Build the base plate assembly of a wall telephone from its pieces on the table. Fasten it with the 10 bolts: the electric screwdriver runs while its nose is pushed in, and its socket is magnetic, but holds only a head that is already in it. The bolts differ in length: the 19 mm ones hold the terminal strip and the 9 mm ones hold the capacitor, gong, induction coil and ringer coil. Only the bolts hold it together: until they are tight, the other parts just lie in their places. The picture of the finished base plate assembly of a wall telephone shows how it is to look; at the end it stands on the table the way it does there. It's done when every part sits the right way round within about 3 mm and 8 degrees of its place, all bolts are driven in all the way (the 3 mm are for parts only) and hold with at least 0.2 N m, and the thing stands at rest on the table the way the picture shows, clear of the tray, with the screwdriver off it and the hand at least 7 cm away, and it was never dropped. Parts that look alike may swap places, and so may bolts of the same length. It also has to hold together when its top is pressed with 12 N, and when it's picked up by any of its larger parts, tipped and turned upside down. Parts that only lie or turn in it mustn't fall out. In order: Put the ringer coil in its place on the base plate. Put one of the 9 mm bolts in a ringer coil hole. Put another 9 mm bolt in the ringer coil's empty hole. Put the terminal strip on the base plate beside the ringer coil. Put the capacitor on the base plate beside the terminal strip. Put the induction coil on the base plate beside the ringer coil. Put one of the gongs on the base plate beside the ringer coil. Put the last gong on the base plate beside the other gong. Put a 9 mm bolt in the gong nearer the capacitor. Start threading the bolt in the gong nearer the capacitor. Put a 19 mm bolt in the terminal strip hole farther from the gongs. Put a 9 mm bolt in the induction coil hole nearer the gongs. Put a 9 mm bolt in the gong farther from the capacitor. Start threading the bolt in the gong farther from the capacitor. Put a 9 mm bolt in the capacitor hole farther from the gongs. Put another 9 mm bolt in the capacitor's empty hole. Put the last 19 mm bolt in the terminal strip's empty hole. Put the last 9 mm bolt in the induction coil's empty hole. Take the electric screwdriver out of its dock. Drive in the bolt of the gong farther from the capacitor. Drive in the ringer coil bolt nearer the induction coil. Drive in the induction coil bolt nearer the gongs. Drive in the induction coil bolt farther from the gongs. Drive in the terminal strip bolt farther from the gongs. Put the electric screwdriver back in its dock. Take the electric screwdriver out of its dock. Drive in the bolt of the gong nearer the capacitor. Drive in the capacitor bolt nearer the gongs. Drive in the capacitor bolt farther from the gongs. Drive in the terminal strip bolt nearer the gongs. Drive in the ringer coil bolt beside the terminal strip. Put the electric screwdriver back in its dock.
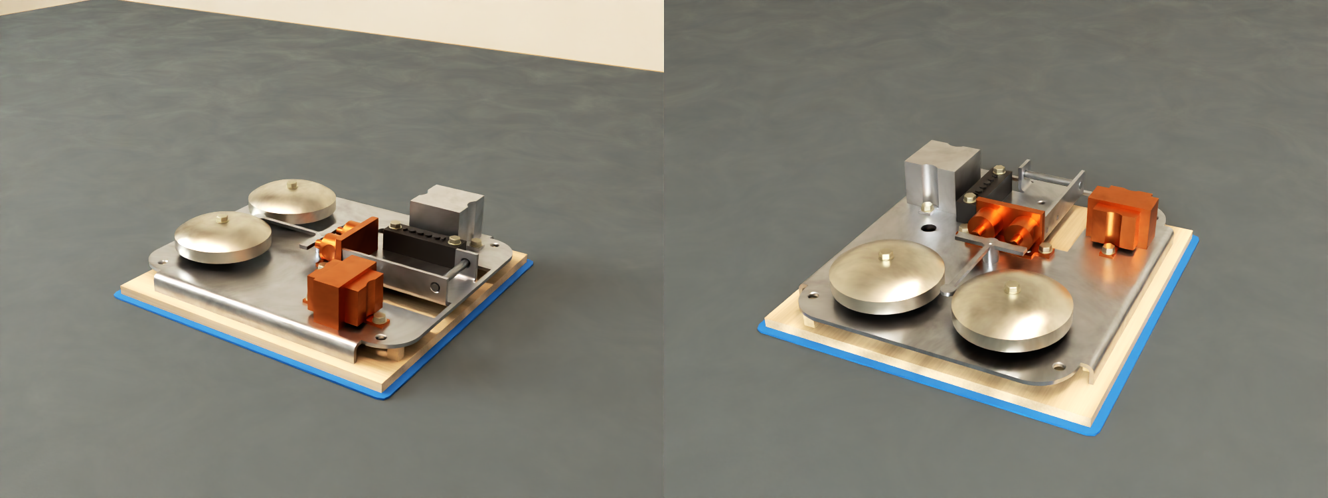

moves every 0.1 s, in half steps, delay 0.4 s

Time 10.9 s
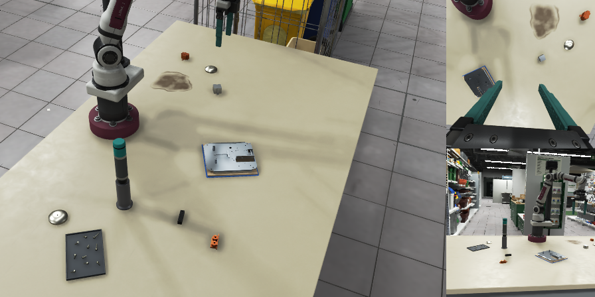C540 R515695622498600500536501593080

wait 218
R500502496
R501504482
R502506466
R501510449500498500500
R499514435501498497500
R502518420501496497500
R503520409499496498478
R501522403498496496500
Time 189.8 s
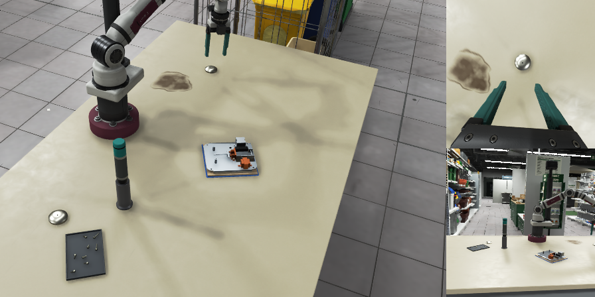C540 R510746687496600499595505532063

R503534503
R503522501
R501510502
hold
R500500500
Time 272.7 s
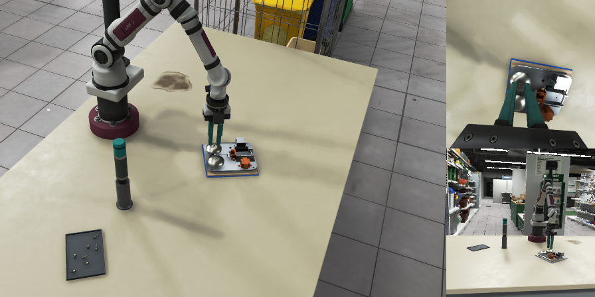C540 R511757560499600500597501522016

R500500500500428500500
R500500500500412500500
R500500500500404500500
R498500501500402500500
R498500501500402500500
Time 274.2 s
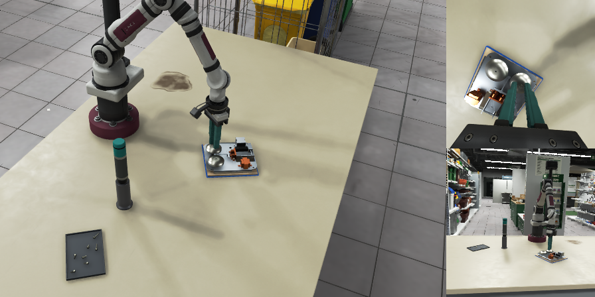C540 R511758560500600499438501578016

R502500499500402500500
R499500498500402500500
R497500499500404500500
R500500500500418500500
R501500502500436500500
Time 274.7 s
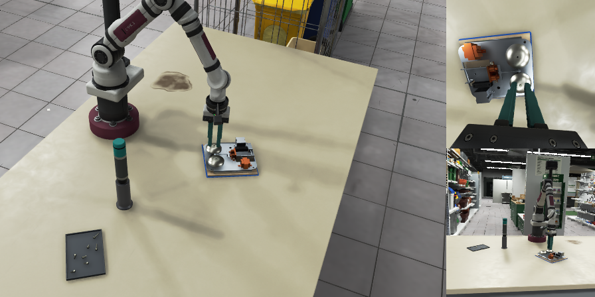C540 R511758560501600499400501496016

R500500500500462500500
R500500500
hold
R500500500500500500484
hold
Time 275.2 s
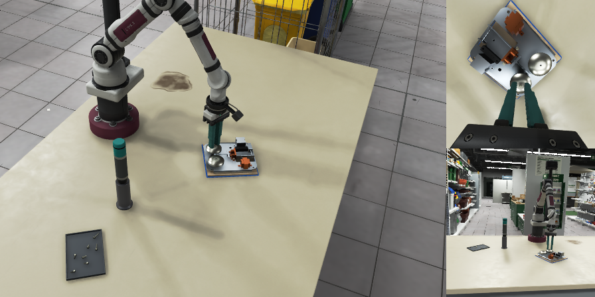C540 R511758560501600500434501425016

hold
hold
hold
hold
hold
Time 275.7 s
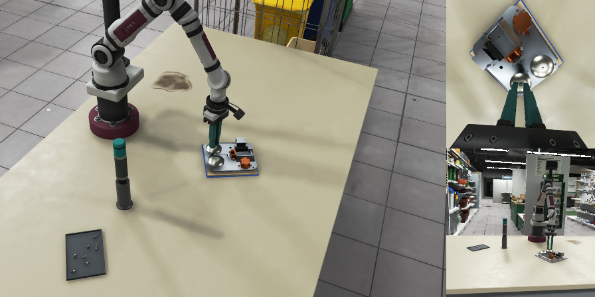C540 R511758560501600500439501421007

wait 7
R502502499500504500500
R500502500500524500500
R500500500500550500500
R500500500500574500500
R500500500500592500500
R499500503500602500500
R499500503500604500500
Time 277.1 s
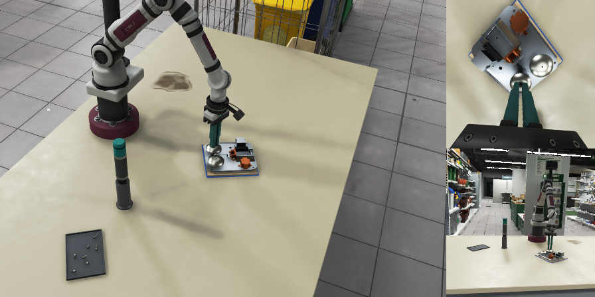C540 R511758560501600500433501426006

R496500502500602500500
R496500502500602500500
R498500501501602502500
R498500501503602501500
R498500501503604501500
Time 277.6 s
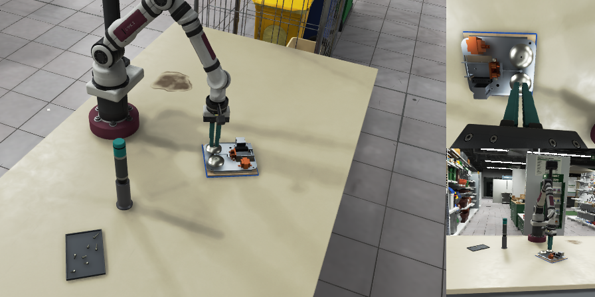C540 R511758560501600499400501503006

R498500501501604502500
R498500501501602502500
R499500503500602500500
R498500501500604500500
R498502501502602499500
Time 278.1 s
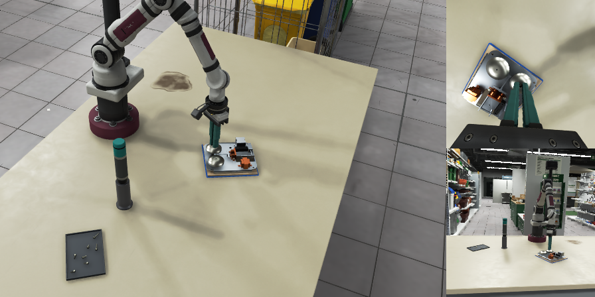C540 R511758560500600499447501585006

R498500501503602501500
R500500500501604502500
R500500500500604500500
R500500500500602500500
R500500500502602499500
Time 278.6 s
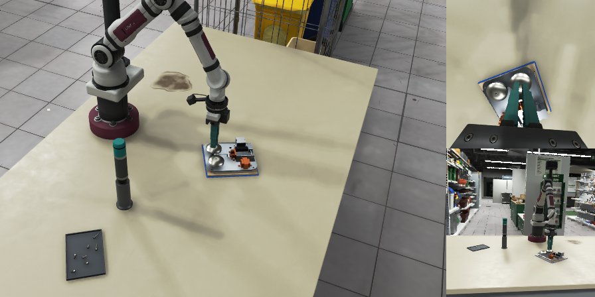C540 R511758560500600499541501591006

R498500501500602500500
R500500500500602500500
R500500500500602500500
R500500500500602500500
R500500500499604498500
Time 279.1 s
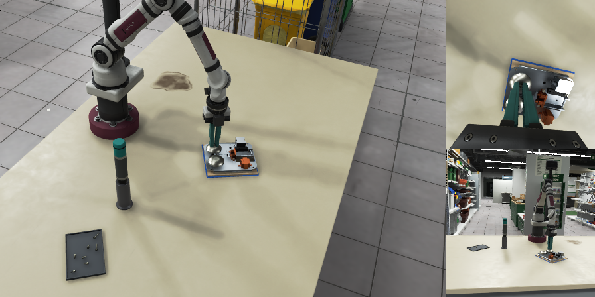C540 R511758560499600501599501516006

R500500500499604498500
R500500500500602500500
R499500498500602500500
R499500498500600500500
R500500500500586500500
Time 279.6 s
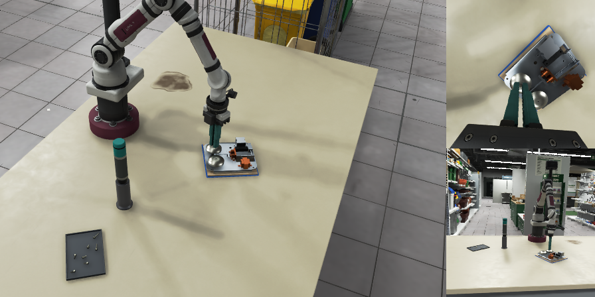C540 R511758560500600501568501427006

R500500500498568501500
R500500500500540500500
R500498500500514500500
hold
hold
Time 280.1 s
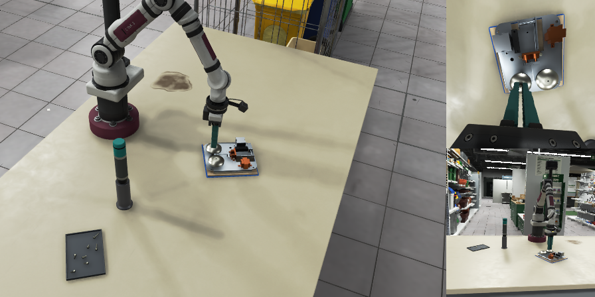C540 R511758560501600501489501401006

hold
hold
hold
hold
hold
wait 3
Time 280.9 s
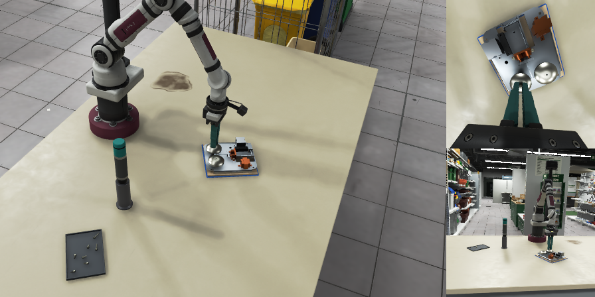C540 R511758560501600501465501406006

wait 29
R500498500500500500514
R500498500500500500508
hold
hold
hold
hold
R498492501
R499478503
R498462501
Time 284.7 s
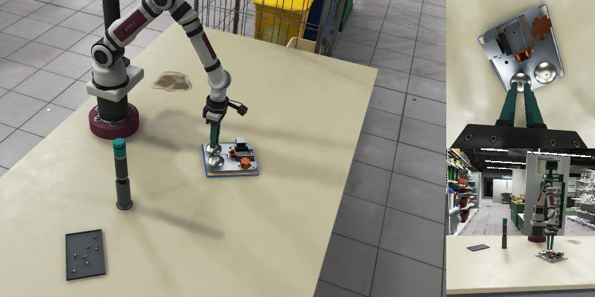C540 R511758560501600501465501406014

R498446496500502500500
R492440482501508502500
R479440457504516505500
R467450436506522508500
R461464421507524510500
R452478412505524511497
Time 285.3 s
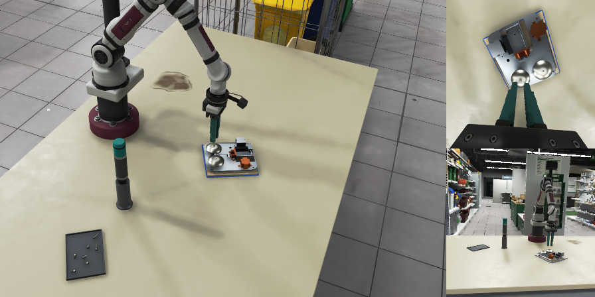C540 R510750560501600500465501406014

R449490409505524511507
R446496408505522511500
R445500411505520511500
R446502412506520508500
R447506416505520507500
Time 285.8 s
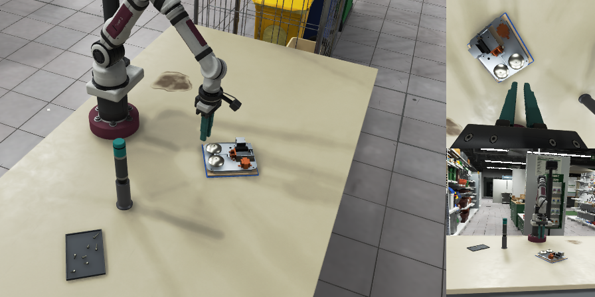C540 R502738543496600506447503415014

R446508419503520507500
R446508419502520505500
R446506417502518505500
R442506414502518504500
R440504413499520503500
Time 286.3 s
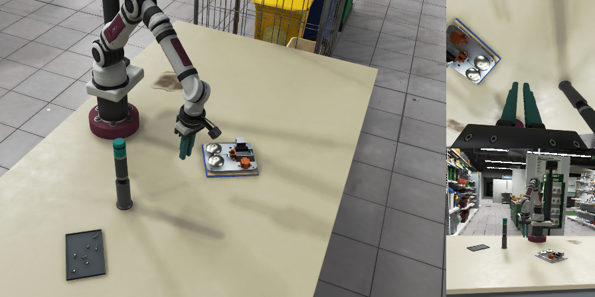C540 R487737519491598515431504428011

R438504414496520502500
R436504415496520502500
R436506415496522502500
R434508415494522501500
R430508422491522500500
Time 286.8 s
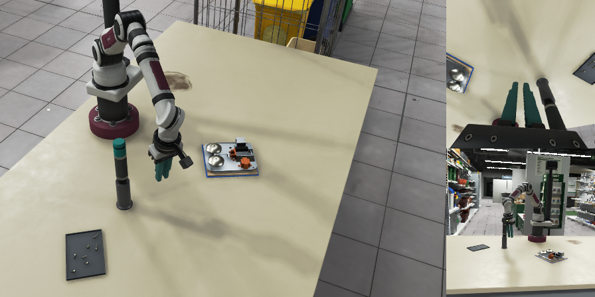C540 R472738496491598520419504442011

R428510427491524500500
R425516430491526500500
R424528433489526500500
R430546437487524499500
R444560448488520499500
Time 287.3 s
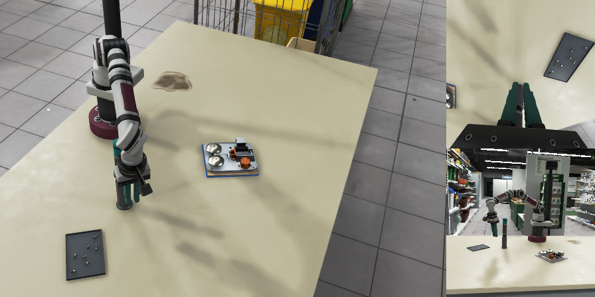C540 R457739476494598519410503457011

R463568466491514500500
R480568480494508501500
R493560490
R498546495
R500532496
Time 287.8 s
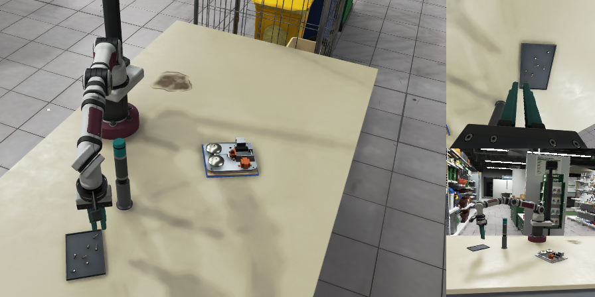C540 R437749457500599511402502481011

R501518497
R499508498
hold
R500500500
hold
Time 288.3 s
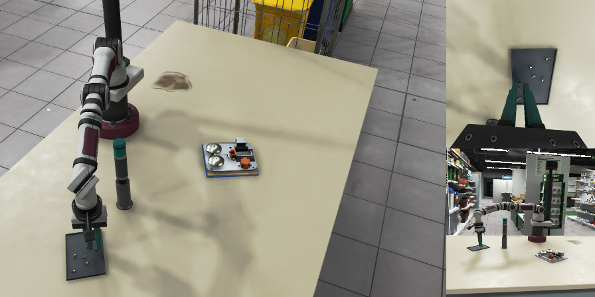C540 R434763455500600508401501484011

hold
hold
hold
hold
hold
